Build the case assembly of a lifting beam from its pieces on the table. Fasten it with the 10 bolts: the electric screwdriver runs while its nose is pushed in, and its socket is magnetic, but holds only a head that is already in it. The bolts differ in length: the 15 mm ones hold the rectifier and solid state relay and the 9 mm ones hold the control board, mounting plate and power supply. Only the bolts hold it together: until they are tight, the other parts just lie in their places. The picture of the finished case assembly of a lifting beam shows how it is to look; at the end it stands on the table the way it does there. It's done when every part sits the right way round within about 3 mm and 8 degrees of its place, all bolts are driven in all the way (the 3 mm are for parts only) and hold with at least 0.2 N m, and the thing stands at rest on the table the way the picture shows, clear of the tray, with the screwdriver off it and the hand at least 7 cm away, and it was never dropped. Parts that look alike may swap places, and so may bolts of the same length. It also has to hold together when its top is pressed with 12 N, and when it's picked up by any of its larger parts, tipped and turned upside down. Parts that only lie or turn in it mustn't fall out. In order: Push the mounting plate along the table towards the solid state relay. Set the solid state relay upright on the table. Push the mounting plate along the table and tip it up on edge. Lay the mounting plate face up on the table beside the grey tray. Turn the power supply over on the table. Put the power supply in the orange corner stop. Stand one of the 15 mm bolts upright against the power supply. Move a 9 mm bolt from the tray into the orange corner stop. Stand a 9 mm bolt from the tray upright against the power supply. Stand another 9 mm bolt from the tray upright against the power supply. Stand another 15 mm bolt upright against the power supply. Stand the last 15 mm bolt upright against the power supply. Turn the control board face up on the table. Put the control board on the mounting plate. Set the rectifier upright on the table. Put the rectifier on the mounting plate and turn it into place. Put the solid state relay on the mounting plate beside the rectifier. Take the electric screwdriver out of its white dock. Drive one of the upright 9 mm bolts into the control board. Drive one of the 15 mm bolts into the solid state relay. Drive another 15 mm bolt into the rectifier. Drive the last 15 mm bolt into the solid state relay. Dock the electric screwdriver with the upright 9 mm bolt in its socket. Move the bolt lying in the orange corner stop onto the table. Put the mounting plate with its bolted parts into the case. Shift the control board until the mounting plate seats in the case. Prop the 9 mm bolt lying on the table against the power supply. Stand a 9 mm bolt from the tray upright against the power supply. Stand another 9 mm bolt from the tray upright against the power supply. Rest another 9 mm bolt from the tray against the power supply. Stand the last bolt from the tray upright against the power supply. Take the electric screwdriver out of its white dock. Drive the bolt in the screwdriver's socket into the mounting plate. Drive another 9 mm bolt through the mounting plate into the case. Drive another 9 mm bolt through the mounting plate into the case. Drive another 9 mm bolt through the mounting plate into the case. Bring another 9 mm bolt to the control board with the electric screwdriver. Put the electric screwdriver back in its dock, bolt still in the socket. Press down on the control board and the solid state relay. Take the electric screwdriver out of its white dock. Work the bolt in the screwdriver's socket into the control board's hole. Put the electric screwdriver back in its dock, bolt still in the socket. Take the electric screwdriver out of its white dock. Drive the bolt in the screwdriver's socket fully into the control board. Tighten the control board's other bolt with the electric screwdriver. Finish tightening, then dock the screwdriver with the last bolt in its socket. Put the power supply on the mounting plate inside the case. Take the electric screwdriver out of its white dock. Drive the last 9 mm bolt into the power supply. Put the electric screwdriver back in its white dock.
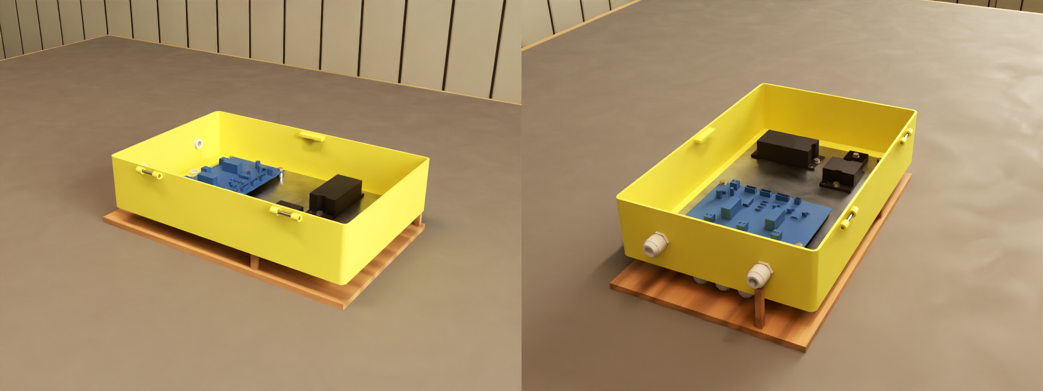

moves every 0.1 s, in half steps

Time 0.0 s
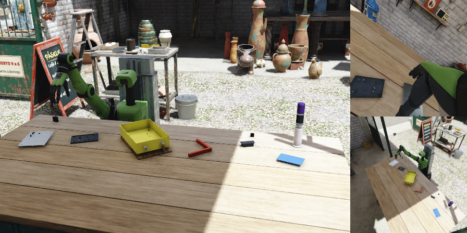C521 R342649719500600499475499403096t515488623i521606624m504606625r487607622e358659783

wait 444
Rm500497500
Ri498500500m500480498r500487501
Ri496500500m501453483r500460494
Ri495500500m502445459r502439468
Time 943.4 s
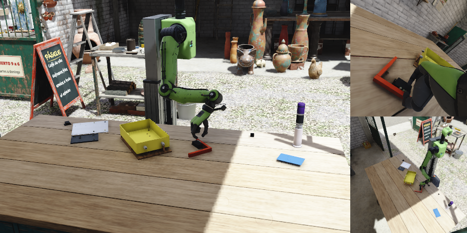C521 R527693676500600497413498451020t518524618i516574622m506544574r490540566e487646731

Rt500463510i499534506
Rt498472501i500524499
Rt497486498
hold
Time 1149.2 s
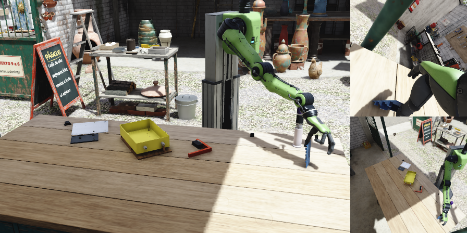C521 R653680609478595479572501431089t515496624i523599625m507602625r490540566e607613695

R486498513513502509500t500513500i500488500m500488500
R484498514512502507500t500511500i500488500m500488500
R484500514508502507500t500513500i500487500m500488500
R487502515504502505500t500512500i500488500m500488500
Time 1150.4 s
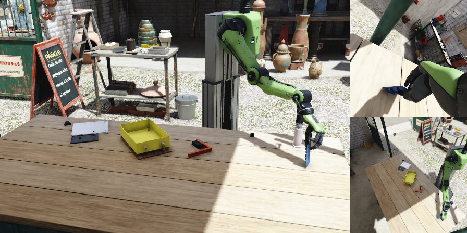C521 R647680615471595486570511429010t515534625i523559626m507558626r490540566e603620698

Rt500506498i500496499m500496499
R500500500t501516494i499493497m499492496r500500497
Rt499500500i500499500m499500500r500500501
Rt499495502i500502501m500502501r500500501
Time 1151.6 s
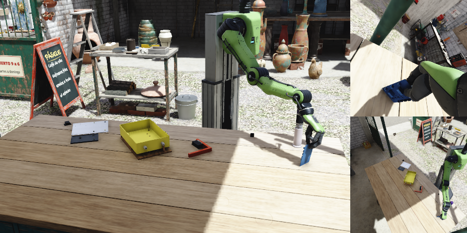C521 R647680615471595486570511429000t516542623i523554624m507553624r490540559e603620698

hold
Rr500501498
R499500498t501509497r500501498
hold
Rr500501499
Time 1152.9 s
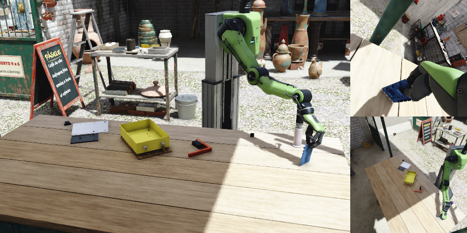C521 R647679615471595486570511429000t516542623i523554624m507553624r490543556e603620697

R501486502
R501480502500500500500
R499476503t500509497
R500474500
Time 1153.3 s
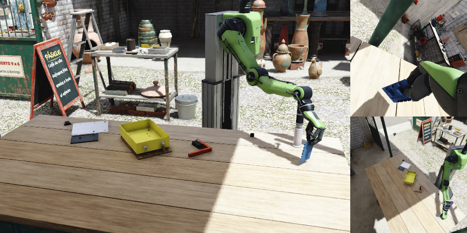C521 R647675615471595486570511429000t515542623i523554624m507553624r490543556e602620698

R500478500500500500500
R501486497t501510496m499494497
R500496500
R500498500
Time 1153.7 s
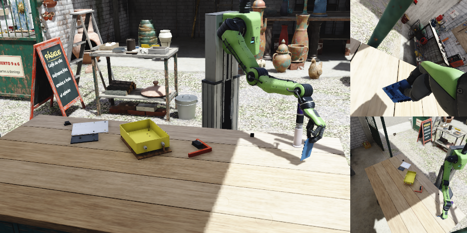C521 R647672615471595486570511429000t515542623i523555624m506553624r490543556e602620698

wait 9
Rt500509497
hold
hold
hold
Rt500510496i500495499
hold
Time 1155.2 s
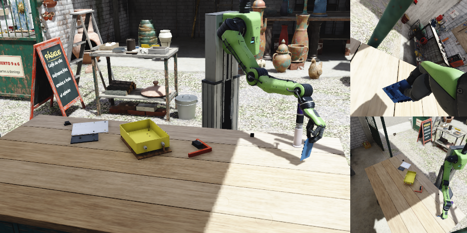C521 R647672615471595486570511429000t515542623i523554625m506552624r490543556e602620698

hold
hold
hold
hold
Rt501510496
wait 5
Rm500495498
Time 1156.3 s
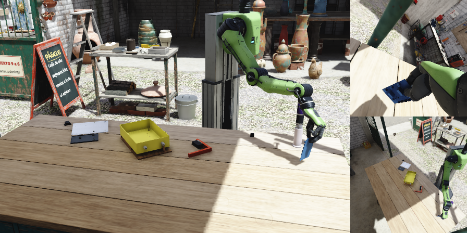C521 R647672615471595486570511429000t515542623i524554625m506552624r490543556e602620698

hold
hold
Rm499494497
hold
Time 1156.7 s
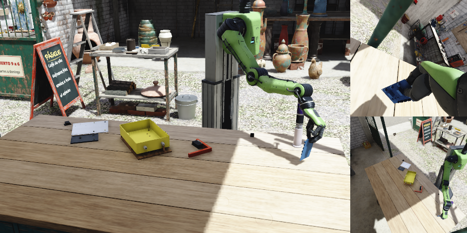C521 R647672615471595486570511429000t516542623i524554625m507552625r490543556e602620698

hold
hold
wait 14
Ri498495497
hold
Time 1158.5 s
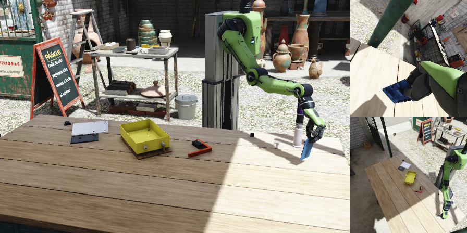C521 R647672615471595486570511429000t515542623i523554625m506552625r490543556e602620698

Ri499495498
R496494502500500500500
R487482506498504501500
R476474511498506501500
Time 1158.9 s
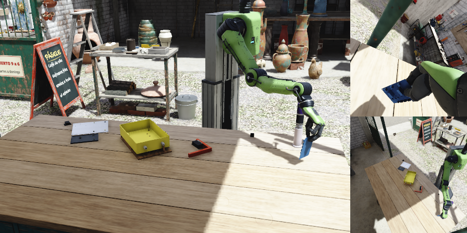C521 R645670616471595486569510428000t515542623i524554625m506552625r490543556e601622698

R469474515497510499500
R462480518499512498500
R459486521499514498500
R457488525499514498500
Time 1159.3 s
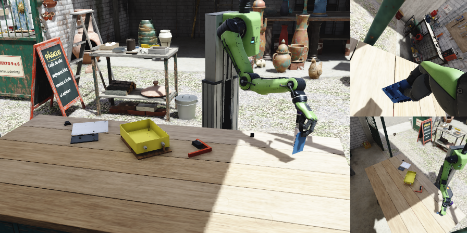C521 R638666620471595487562509422000t515542623i524554625m506552625r490543556e594628701

R454490529499514498500
R452490534499516498500
R452492538498516496500
R453494540498516496500
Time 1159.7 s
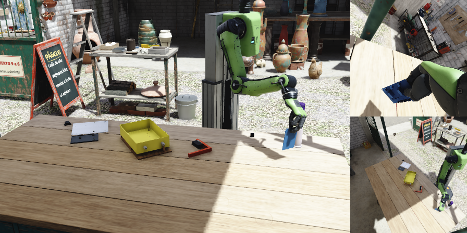C521 R628664627471595489553506416000t515542623i524554625m506552625r490543556e584634705

R455496541498518496500
R457496545500518496500
R459498548501516497500
R460500550501516497500
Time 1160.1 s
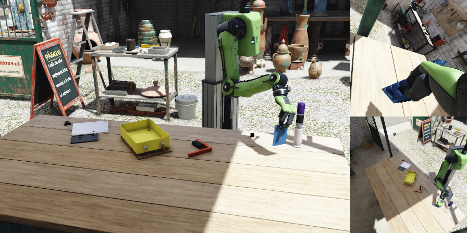C521 R619664636473596491543504410000t515542623i524554625m506552625r490543556e573639710

R460500552500516496500
R463502553499516494500
R466502554499516494500
R468504555501516493500
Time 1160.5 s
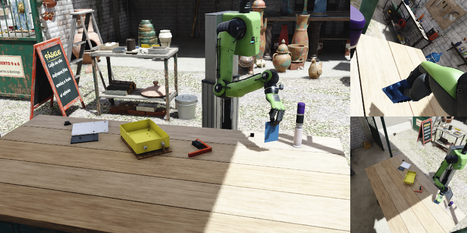C521 R611664647477597494532501405000t515542623i524554625m506552625r490543556e562642716

R469504557501516493500
R471506556501514493500
R472508558501514493500
R474508557500514491500
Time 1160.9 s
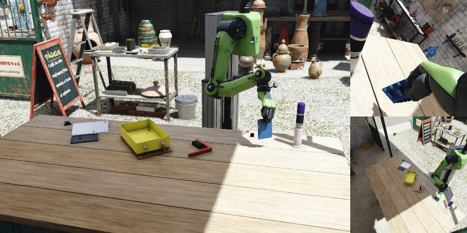C521 R605665659482598496522500402000t515542623i524554625m506552625r490543556e552644722

R476510558501514488500
R479512559501514488500
R479516559503514488500
R480522551503512488500
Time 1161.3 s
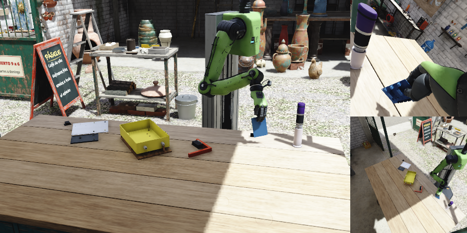C521 R601668671490600498512500401000t515542623i524554625m506552625r490543556e542644730

R484528541500508487500
R489524527502506490500
R495514513
R502504504
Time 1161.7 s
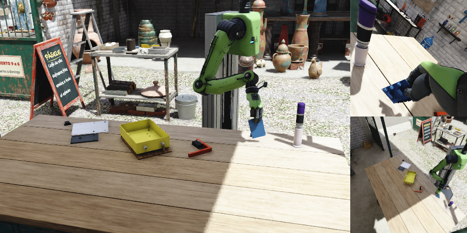C521 R599672676496600499509500400000t515542623i524554625m506552625r490543556e535643736

R503502501500500500500
hold
hold
hold
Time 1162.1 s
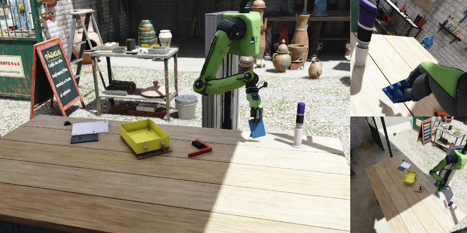C521 R599672676496600499509500400000t515542623i524554625m506552625r490543556e535643736

Rt501510497
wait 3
Ri498494498
hold
hold
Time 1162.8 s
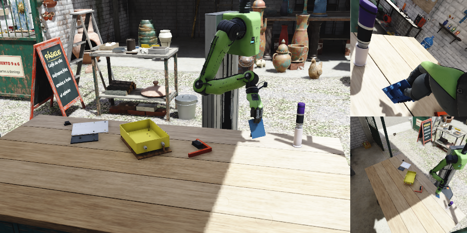C521 R599672676496600499509500400000t515542624i523554625m506552625r490543556e535643736

hold
hold
hold
hold
hold
Rt501510496
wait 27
Rt500510496
hold
hold
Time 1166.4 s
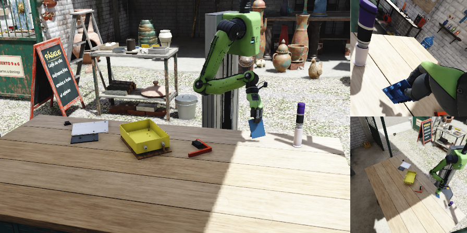C521 R599672676496600499509500400000t515542623i523554625m506552624r490543556e536643736

Ri500495498
hold
hold
Rt501510496
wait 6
R500500500
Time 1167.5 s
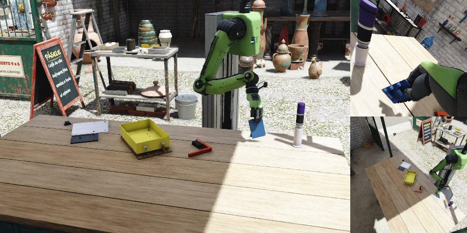C521 R599672676496600499509500400000t515542623i524554625m506552625r490543556e536643736

R500504500
R500508500499500498500
R500512500
R500512500499500498500
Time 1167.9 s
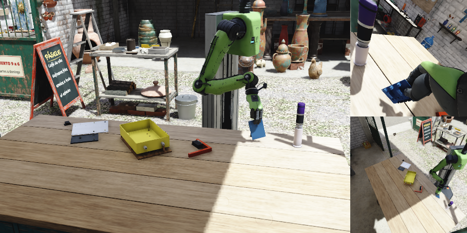C521 R599674676497600499509500400000t515542623i524554625m506552625r490543556e535643736

R500514500501500497500
R500514500
R500512500499500498500
R500508500499500498500
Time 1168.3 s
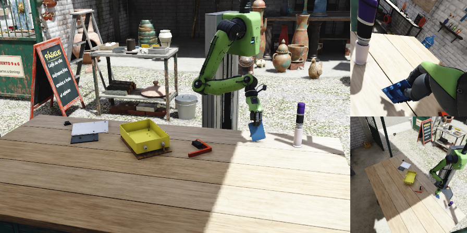C521 R599677676499600499509500400000t515542623i524554625m506552625r490543556e534643738

R500508500499500498500
R503508501501500497500
R507508501500500496500
R511506499500500496500
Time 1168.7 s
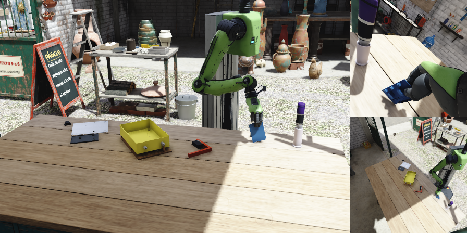C521 R600678676501600499509499400000t515542623i524554625m506552624r490543556e534643738

R511506499500500496500m499495498
R511506499
R509506500501500497500
R509506500501500497500t501509497i498494498
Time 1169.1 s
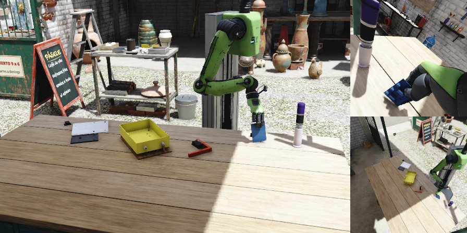C521 R602679676503600500509499400000t515542623i524554625m505552625r490543556e536644739

R511506499500500496500
R511506499500500496500
R510504498i499494497
R508504498501500497500
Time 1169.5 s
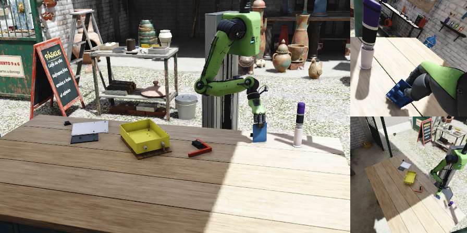C521 R605679675506600500509499400000t516542623i523554625m505552625r490543556e537645740

hold
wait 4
Rt500509497m500496498
R500502500503504501500t500504498i499497499m500498499
R500500500509510505500t500499500i500501500m500501500
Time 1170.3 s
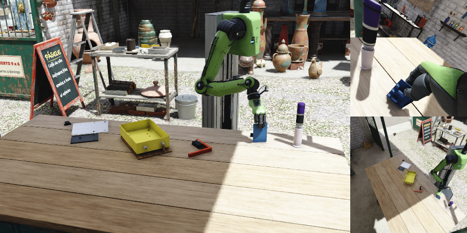C521 R605679675506600501508500400000t516542623i523554625m505552625r490543556e538645740

R501500502512512507500t500498500i500502500m500502500
R502500504512512507500t500501500i500501500m499500500
R502500504509510505500t500499500i500501500m500501500
R502498504506506504500
